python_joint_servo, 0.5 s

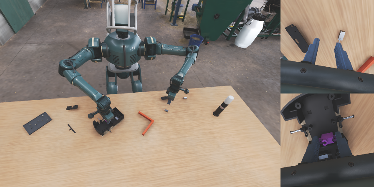R joints 103 25 -116 77 -72 79 100, 528 -160 60, -7 -6 -100, -80 -59 9, 36. L joints 112 62 -118 107 -82 80 97, 436 311 82, 0 0 -100, 82 -57 0, 35. Torso joints 275. Base. Camera 1002 -57 863, -64 15 -75, 16 99 6
right.servo_j([1.803, 0.443, -2.026, 1.352, -1.265, 1.377, 1.744])
right.gripper.move(0.036)
left.servo_j([1.960, 1.077, -2.057, 1.866, -1.435, 1.388, 1.695])
left.gripper.move(0.035)
torso.move(0.275)
base.move(0.000, 0.000, 0.000)

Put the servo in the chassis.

right.servo_j([1.820, 0.486, -2.035, 1.420, -1.286, 1.308, 1.772])
right.gripper.move(0.030)
left.servo_j([1.994, 1.069, -2.094, 1.866, -1.419, 1.376, 1.692])
left.gripper.move(0.034)
torso.move(0.273)
